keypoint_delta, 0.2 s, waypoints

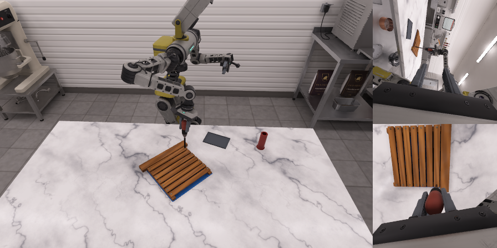R -22 804 897, -13 98 -16, -78 0 62, 32. L 259 749 1459, -32 -1 -95, 0 -100 1, 40. Base. Camera 987, -1 65 76, 100 1 0

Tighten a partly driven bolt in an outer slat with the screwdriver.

R500503500475499520525499480 L500500500499504500499495500 B500500500
